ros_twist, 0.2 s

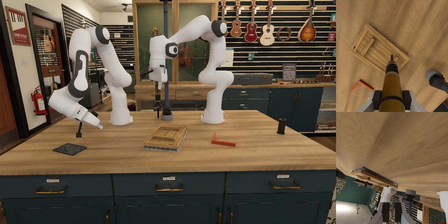R 471 -380 110, -26 70 -66, -81 -53 -26, 7. L 348 -57 314, 0 -1 -100, -92 -40 0, 31. Camera 1476 -18 463, -97 2 -26, 2 100 -1

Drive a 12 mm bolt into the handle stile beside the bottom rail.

right_twist: {linear: {x: 0.100, y: -0.197, z: -0.050}, angular: {x: -0.76, y: -0.67, z: 0.44}}
right_gripper: {position: 0.009}
left_twist: {linear: {x: -0.075, y: 0.228, z: -0.050}, angular: {x: 0.00, y: 0.00, z: 0.00}}
left_gripper: {position: 0.000}
